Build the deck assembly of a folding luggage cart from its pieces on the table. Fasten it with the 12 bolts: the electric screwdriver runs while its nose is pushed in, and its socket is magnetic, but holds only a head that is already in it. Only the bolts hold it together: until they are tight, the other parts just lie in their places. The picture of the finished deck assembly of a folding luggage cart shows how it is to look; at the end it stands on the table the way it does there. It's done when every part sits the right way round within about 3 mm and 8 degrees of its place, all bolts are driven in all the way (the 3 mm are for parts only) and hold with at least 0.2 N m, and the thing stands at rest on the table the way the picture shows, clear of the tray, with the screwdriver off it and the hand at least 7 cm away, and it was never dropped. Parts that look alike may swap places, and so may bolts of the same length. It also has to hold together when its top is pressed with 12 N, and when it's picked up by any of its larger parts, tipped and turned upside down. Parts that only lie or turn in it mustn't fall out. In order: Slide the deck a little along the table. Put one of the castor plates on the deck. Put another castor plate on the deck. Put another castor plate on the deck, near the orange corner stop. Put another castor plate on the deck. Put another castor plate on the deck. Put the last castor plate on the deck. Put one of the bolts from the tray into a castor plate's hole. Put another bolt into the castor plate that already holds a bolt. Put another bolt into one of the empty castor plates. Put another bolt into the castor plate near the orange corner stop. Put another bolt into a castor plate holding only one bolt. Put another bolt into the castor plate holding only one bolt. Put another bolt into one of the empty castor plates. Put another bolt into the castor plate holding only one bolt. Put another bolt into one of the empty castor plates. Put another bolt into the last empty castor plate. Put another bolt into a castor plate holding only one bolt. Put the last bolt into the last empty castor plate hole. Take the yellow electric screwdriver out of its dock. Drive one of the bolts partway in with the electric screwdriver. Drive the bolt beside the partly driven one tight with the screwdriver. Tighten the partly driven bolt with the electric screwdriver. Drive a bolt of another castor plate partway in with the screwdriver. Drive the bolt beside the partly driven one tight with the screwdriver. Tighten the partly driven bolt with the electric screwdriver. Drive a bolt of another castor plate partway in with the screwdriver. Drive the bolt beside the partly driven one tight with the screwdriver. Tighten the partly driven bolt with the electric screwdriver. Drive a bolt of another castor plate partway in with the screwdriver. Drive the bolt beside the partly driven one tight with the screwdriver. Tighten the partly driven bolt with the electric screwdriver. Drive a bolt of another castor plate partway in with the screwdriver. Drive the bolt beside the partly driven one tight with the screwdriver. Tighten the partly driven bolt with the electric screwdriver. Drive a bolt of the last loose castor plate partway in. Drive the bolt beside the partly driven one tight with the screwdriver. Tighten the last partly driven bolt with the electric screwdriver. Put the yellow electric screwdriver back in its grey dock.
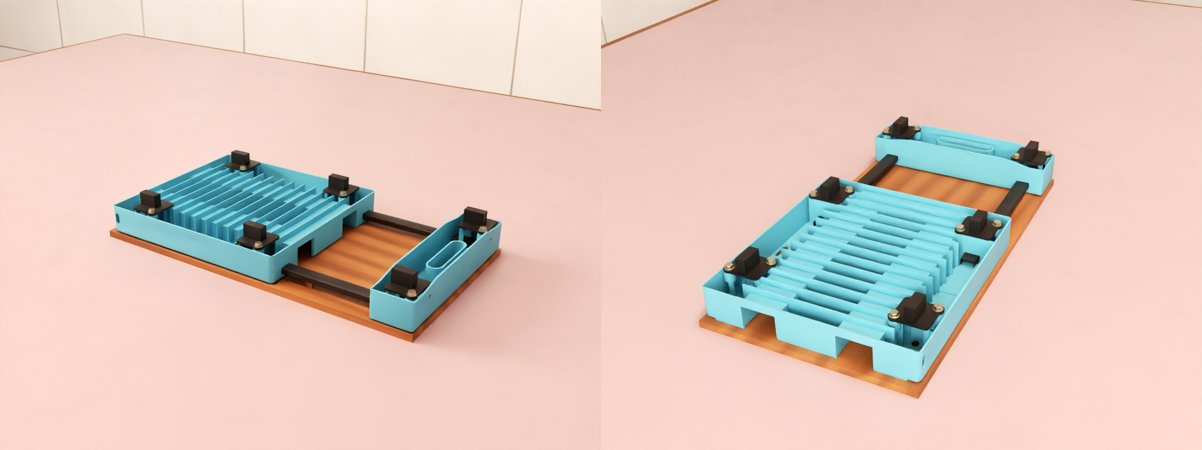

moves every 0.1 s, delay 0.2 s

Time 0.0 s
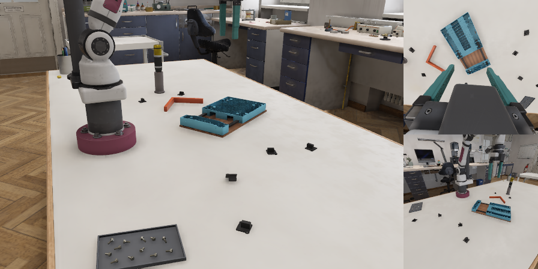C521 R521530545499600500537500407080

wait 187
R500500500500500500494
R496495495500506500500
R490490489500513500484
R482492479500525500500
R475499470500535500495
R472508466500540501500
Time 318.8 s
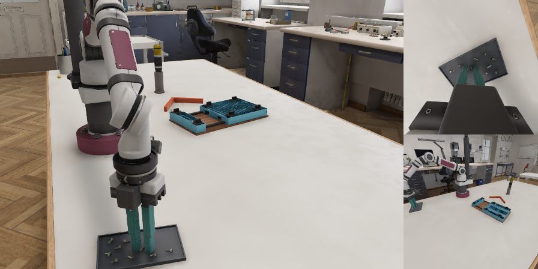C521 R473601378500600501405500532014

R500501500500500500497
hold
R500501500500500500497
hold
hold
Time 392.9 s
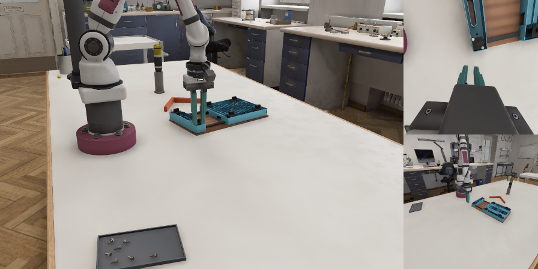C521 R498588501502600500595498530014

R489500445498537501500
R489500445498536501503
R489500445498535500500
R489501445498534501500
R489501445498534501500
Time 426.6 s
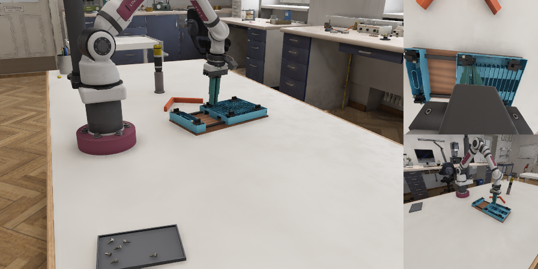C521 R511591561495600508582499557006

hold
R500501499
R500501499
R500501500
R500502500
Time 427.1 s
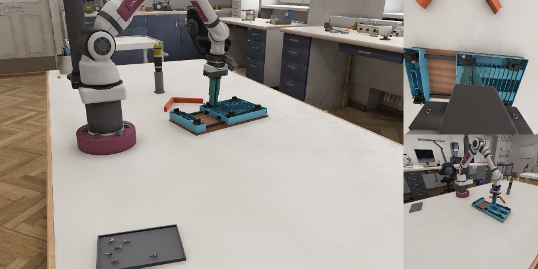C521 R510591561495600508582499557006

hold
hold
hold
hold
hold
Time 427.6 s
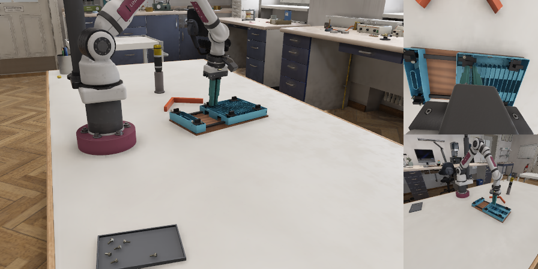C521 R510592561495600508582499557006

hold
hold
hold
hold
hold
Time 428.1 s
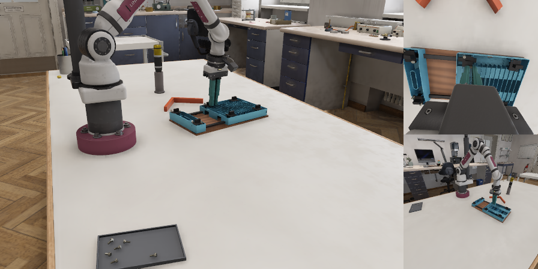C521 R510592561495600508582499557006

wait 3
R500501500
hold
R500501500
R500502500
hold
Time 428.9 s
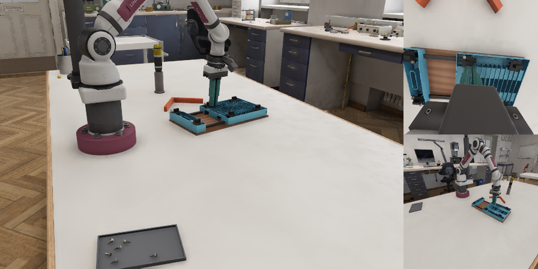C521 R510592561495600508582499557006

hold
hold
hold
hold
hold
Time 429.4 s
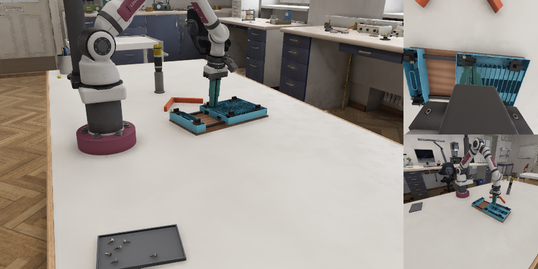C521 R511592561495600508582499557006

hold
hold
hold
hold
hold
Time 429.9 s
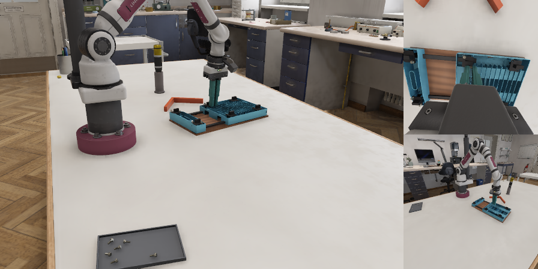C521 R511592561495600508582499557006

hold
R500501500
hold
R500501501
hold
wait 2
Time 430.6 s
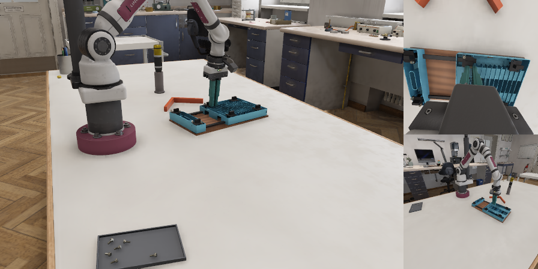C521 R510593561495600508582499557006

hold
hold
hold
hold
hold
